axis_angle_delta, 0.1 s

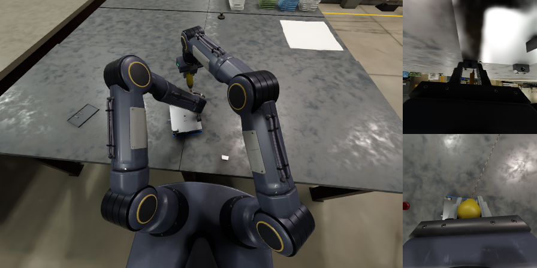R 654 136 217, 37 20 -91, 49 -87 0, 34. L 644 123 56, 73 22 -64, -29 96 0, 32. Base. Camera 40 8 692, 51 5 -86, 11 -99 0

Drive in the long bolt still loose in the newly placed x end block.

right position: -0.2 0.1 -0.2; rotation: -0.03 0.99 0.10 0.9; gripper: 0.0
left position: 0.0 0.1 -0.1; rotation: 0.90 0.37 0.21 0.1; gripper: 2.0
